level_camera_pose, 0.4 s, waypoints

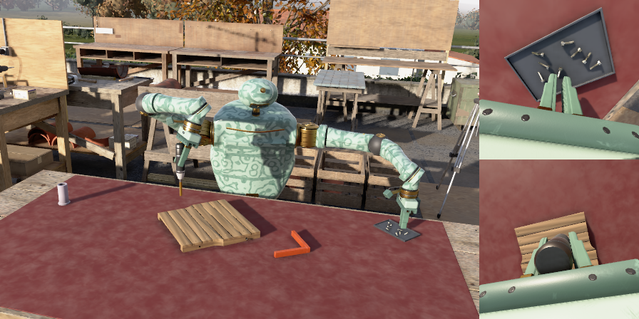R -203 563 1561, -33 93 -17, -44 0 90, 32. L 658 797 1566, 0 100 0, 7 0 100, 10. Base. Camera 826, 1 33 94, 100 -3 0
R449641640467593483456500590032 L665699642500600500507500600010 B500500500

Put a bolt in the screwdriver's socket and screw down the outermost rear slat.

R449641640467593483456500590000 L665702641500600500507500600010
